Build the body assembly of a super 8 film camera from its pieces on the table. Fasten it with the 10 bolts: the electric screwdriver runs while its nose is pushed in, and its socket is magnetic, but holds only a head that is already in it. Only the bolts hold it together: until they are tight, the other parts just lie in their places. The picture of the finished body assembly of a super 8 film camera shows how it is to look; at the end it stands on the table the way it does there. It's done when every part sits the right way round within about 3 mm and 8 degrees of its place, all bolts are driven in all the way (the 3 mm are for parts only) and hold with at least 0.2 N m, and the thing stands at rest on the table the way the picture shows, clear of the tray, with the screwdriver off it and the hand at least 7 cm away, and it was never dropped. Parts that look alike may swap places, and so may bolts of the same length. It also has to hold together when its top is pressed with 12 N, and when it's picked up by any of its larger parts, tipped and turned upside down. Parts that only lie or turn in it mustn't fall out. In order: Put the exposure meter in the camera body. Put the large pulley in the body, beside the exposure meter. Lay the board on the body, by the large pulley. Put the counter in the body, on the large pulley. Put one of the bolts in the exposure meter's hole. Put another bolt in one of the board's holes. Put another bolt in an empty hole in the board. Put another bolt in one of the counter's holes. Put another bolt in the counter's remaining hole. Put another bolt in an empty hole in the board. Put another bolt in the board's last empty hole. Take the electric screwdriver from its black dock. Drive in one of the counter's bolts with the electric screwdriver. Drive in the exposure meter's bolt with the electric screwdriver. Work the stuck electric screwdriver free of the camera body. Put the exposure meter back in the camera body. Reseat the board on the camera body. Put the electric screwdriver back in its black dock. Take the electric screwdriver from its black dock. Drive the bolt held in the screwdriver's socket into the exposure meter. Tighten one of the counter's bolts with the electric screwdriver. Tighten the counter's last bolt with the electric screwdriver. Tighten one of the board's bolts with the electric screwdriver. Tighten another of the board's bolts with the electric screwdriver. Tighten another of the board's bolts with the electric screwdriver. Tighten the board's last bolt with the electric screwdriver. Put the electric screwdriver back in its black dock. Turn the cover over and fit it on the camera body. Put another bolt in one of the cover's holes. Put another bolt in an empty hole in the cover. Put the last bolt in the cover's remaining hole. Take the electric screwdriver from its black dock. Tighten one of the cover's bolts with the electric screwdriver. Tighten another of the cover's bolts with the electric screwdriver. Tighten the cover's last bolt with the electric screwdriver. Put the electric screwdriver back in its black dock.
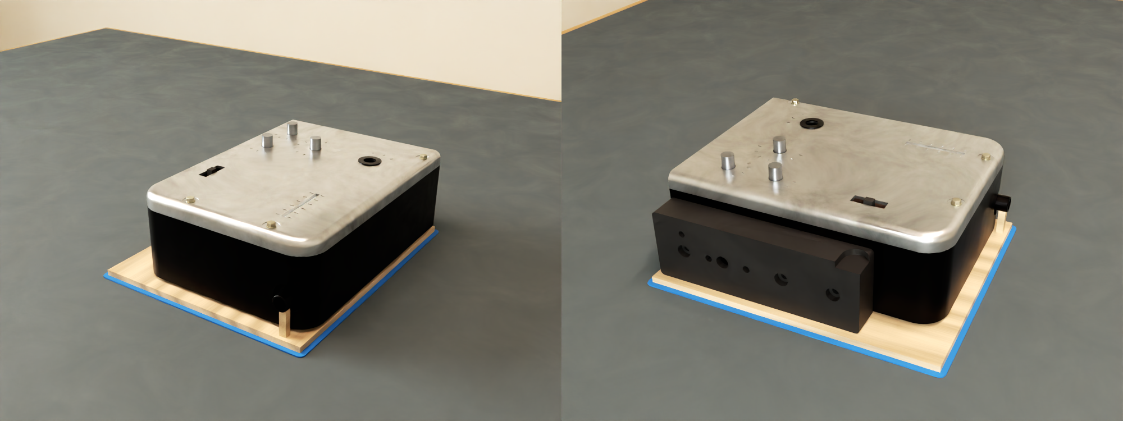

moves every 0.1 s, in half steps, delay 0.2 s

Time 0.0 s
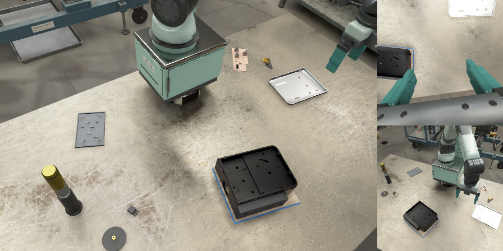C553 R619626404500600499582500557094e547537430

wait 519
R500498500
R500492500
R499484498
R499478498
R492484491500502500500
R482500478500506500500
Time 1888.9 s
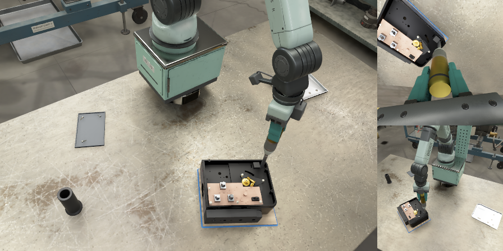C553 R570649356513599492557499582033e530535411

hold
hold
hold
hold
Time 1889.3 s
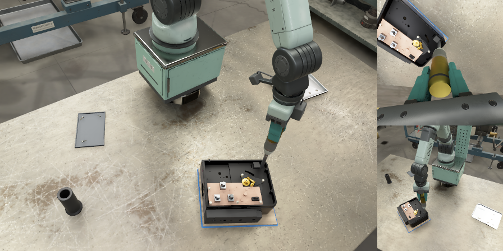C553 R570649356514599492557499582033e530535411

hold
hold
hold
hold
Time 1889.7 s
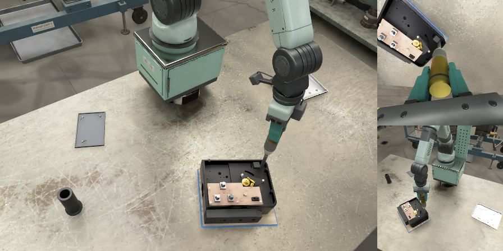C553 R570649356514599491557499582033e530535411

hold
hold
hold
hold
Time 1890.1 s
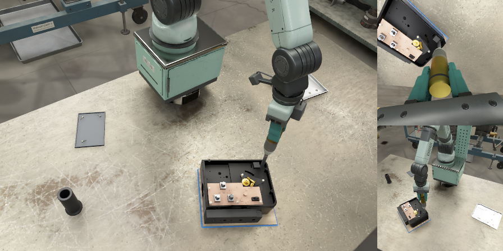C553 R570649356514599492557499582033e530535411

hold
hold
hold
hold
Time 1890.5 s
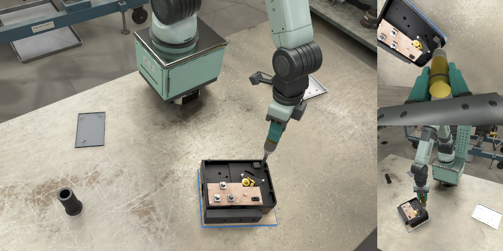C553 R570649356513599492557499582033e530535411

hold
hold
hold
hold
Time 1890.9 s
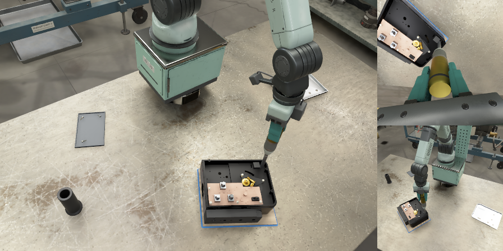C553 R570649356513599492557499582033e530535411

hold
hold
hold
hold
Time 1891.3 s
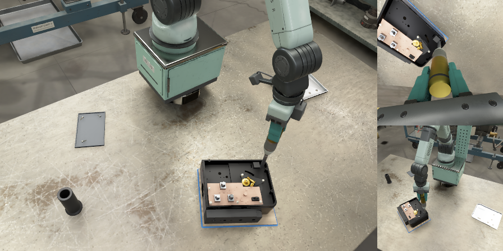C553 R570649356514599492557499582033e530535411

hold
R500502500
R497500499
hold
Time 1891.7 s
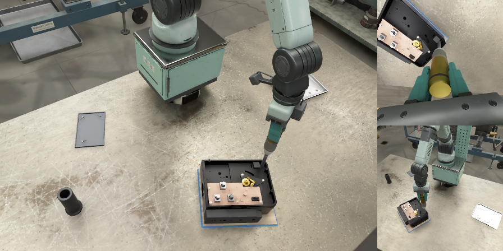C553 R570649357513599492557500582033e530535411

hold
hold
hold
hold
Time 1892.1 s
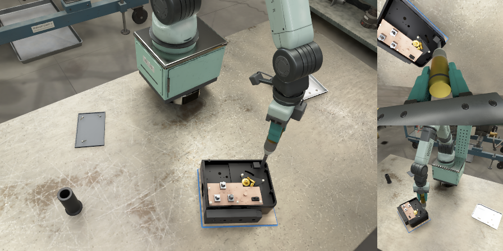C553 R570649356514599492557499582033e530535411

hold
hold
hold
R500502500
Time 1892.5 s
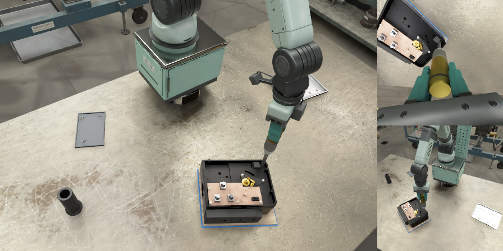C553 R570649356513599492557499582033e530535411

R500500500
hold
hold
hold
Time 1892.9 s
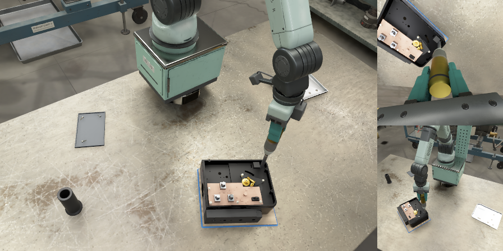C553 R570649356513599492557499582033e530535411

hold
hold
hold
hold
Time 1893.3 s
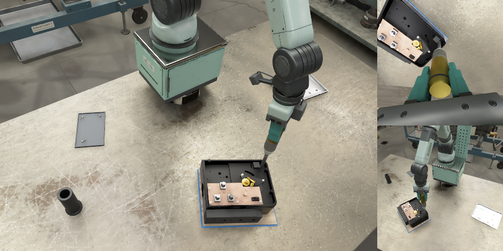C553 R570649356513599492557499582033e530535411

hold
hold
hold
hold
